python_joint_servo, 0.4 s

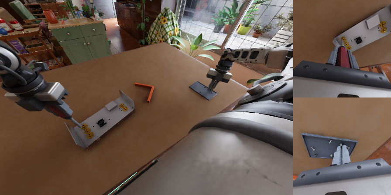R joints 18 90 -46 61 -68 79 27, 253 -624 21, -14 25 -96, -88 -48 0, 4. L joints 89 34 -84 105 -90 95 41, 420 107 167, 1 0 -100, -51 -86 0, 28. Torso joints 358. Base. Head -33 50. Camera 105 -42 467, 54 -35 -77, -55 -84 0
right.servo_j([0.307, 1.563, -0.808, 1.068, -1.182, 1.383, 0.478])
right.gripper.move(0.004)
left.servo_j([1.545, 0.593, -1.462, 1.836, -1.571, 1.667, 0.707])
left.gripper.move(0.028)
torso.move(0.358)
base.move(0.000, 0.000, 0.000)
head.move(-0.577, 0.872)

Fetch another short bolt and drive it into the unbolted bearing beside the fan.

right.servo_j([0.295, 1.575, -0.813, 1.096, -1.188, 1.330, 0.495])
right.gripper.move(0.007)
left.servo_j([1.537, 0.596, -1.466, 1.839, -1.578, 1.660, 0.707])
left.gripper.move(0.000)
head.move(-0.575, 0.870)
